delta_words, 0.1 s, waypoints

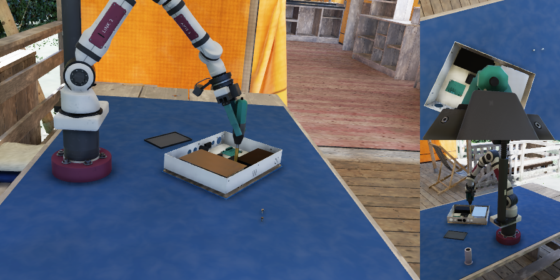R 121 412 1201, 43 88 -18, -35 -1 -94, 34. Camera 557, 3 35 94, 100 -8 0

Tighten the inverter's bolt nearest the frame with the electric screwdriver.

R left 1 down 2 tipaway 0 close 34
